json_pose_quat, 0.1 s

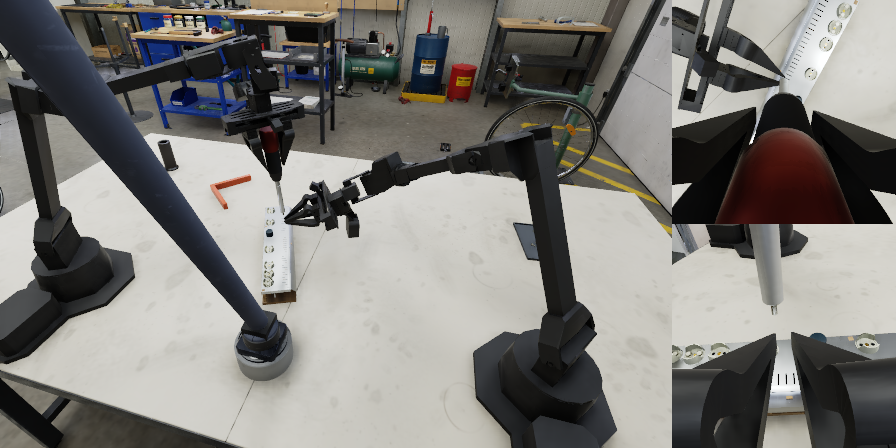R 271 48 106, -35 84 -42, 92 38 -1, 9. L 261 69 256, 0 -8 -100, -70 71 -6, 34. Camera -310 -211 571, 77 20 -60, 26 -97 1
{"right": {"position": [0.271, 0.048, 0.106], "rotation": [0.449, -0.471, -0.699, -0.296], "gripper": 0.009}, "left": {"position": [0.261, 0.069, 0.256], "rotation": [0.015, 0.378, -0.925, 0.036], "gripper": 0.034}}

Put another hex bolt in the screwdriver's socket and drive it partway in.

{"right": {"position": [0.265, 0.055, 0.096], "rotation": [0.409, -0.490, -0.722, -0.267]}, "left": {"position": [0.243, 0.069, 0.248], "rotation": [0.012, 0.341, -0.939, 0.030], "gripper": 0.024}}
